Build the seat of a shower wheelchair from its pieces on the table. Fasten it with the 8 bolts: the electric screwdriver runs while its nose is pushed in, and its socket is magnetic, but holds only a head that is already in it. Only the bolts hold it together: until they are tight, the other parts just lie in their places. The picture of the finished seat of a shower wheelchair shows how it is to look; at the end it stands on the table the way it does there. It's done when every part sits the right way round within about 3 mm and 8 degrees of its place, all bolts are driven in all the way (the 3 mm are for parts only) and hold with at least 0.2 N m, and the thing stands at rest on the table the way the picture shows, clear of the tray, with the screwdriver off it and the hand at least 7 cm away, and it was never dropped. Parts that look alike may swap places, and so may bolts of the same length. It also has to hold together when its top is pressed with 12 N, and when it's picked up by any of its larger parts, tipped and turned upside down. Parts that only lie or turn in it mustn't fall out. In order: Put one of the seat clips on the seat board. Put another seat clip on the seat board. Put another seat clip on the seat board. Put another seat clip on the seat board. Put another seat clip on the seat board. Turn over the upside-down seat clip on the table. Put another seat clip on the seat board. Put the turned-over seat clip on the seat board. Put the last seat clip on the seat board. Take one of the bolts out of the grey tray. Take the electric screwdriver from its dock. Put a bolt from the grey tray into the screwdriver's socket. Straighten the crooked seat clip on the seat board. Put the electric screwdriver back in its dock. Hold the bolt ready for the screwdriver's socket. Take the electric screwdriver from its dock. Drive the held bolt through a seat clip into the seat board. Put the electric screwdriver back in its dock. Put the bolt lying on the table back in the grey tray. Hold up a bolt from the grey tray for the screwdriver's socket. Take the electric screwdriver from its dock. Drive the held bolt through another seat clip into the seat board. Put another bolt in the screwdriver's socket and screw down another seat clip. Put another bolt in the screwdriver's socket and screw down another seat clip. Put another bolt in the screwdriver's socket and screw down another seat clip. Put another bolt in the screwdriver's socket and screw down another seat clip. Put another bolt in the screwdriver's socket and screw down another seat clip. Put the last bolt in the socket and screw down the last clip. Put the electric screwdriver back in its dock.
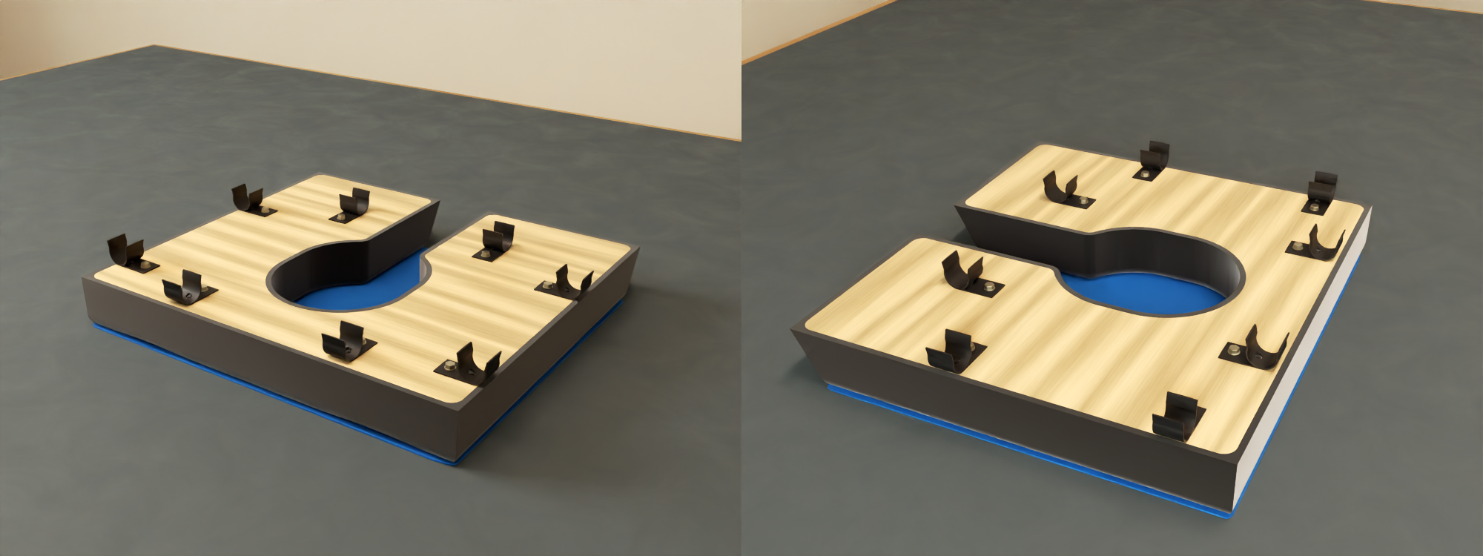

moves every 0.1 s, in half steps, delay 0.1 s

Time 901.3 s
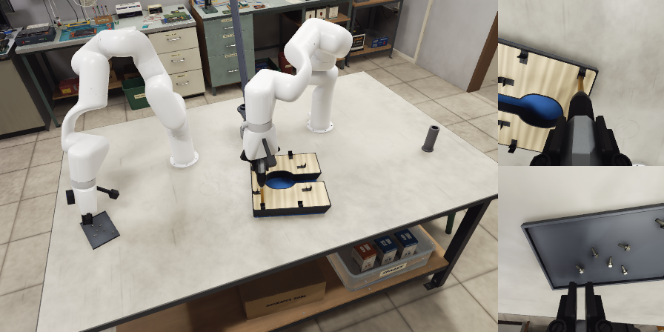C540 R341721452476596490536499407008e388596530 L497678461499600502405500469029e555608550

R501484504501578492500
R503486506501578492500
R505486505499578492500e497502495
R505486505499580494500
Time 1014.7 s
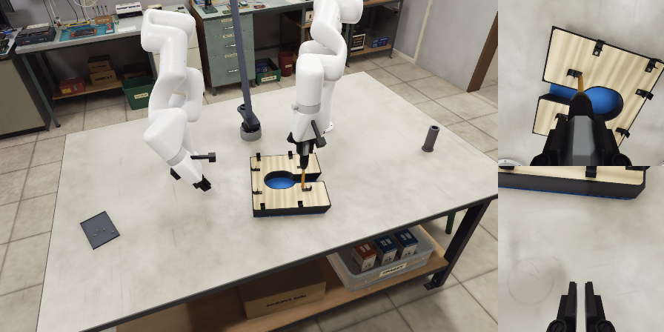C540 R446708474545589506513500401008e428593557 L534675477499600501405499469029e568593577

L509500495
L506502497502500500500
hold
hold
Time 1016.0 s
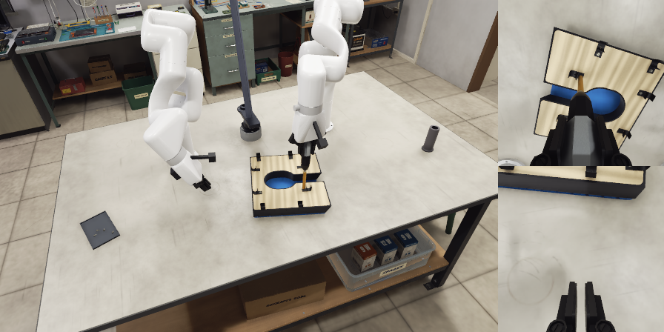C540 R446708474545589506513500401008e428593557 L535676477499600502405499469029e568593576

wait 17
L500500500
L498496500
L498496500500500498500
L496496499
hold
L498498500498500500500
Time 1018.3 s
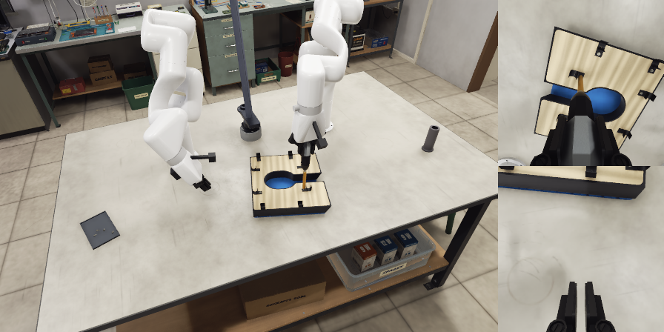C540 R446708474545589506513500401008e428593557 L535676477500600502405500469029e568593576

L500500500
L500502500
L500502500
L500504500
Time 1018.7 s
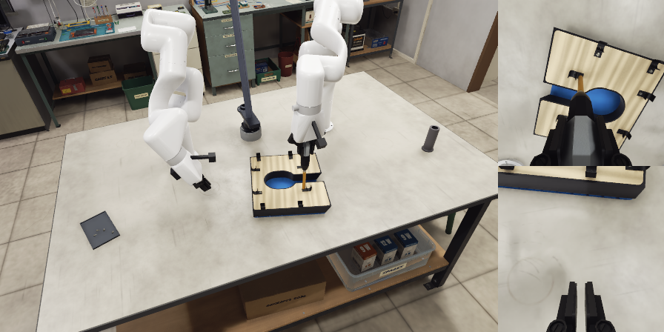C540 R446708474545589506513500401008e428593557 L535676477500600501405500469029e568593576

hold
hold
hold
hold
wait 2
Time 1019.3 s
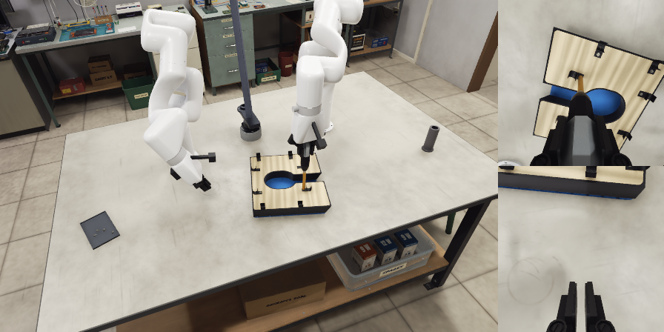C540 R446708474545589506513500401008e428593557 L535677477500600501405500469029e568593576

hold
hold
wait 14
L500498502
L499498504
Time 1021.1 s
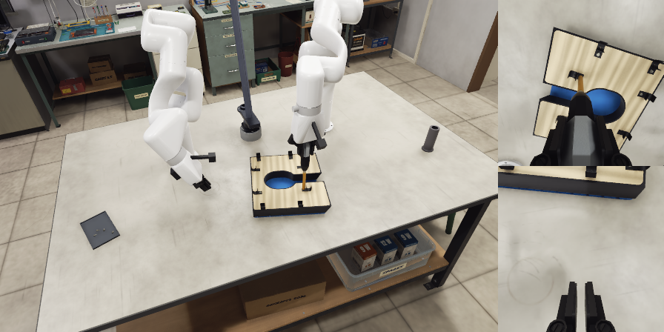C540 R446708474545589506513500401008e428593557 L535677477500600501405500469029e568593576

L500500502
hold
L500502500
L502502500
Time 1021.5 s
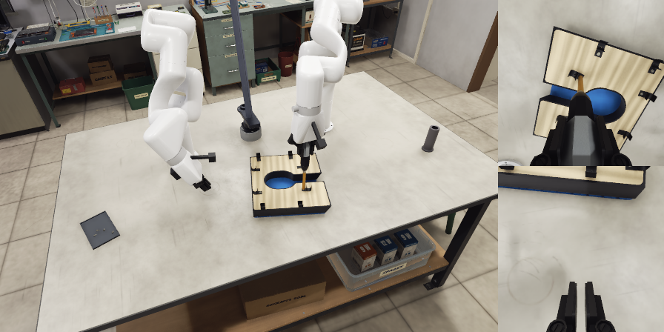C540 R446708474545589506513500401008e428593557 L535677477500600501405500469029e568593576

L502504500
L502506500
hold
L500506502
hold
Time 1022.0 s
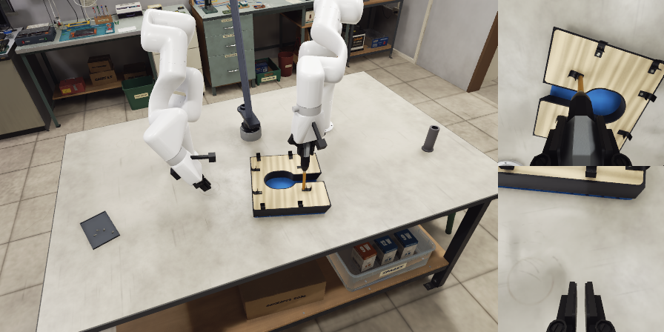C540 R446708474545589506513500401008e428593557 L535677477500600501405500469029e568593576

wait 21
L500502502
L500500502
L500498502
hold
